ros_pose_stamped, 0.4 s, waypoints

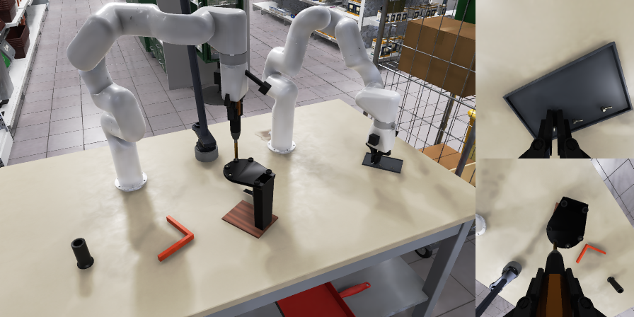R 363 5 380, 0 0 -100, 74 -67 0, 30. L 329 623 29, 0 0 -100, 97 26 0, 6. Camera 1282 -328 856, -78 29 -55, 36 93 -3
right_pose: {position: {x: 0.3634, y: 0.0051, z: 0.3801}, orientation: {x: 0.914, y: 0.405, z: 0.000, w: 0.002}}
right_gripper: {position: 0.0301}
left_pose: {position: {x: 0.3295, y: 0.6228, z: 0.0289}, orientation: {x: 0.608, y: 0.794, z: -0.002, w: 0.001}}
left_gripper: {position: 0.0061}

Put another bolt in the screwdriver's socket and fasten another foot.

right_pose: {position: {x: 0.3634, y: 0.0051, z: 0.3811}, orientation: {x: 0.914, y: 0.405, z: 0.001, w: 0.002}}
right_gripper: {position: 0.0204}
left_pose: {position: {x: 0.3286, y: 0.6233, z: 0.0344}, orientation: {x: 0.608, y: 0.794, z: -0.002, w: 0.001}}
left_gripper: {position: 0.0036}
